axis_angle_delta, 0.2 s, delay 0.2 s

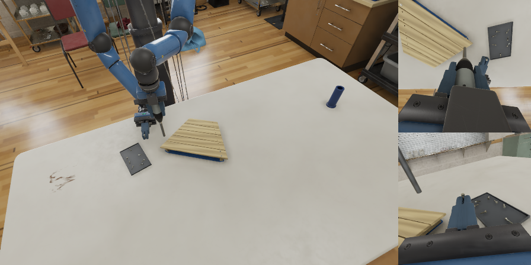R 411 -183 76, 96 -26 -9, -26 -97 0, 2. L 471 -108 245, 0 0 -100, -22 -98 0, 33. Base. Camera 1102 -160 832, -61 20 -76, 38 92 -6

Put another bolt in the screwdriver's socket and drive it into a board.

right position: 0.0 0.0 0.0; gripper: 0.0
left position: -3.9 -6.4 0.9; rotation: -0.97 0.18 -0.14 0.2; gripper: 0.0
base: 0.0 0.0 0.0
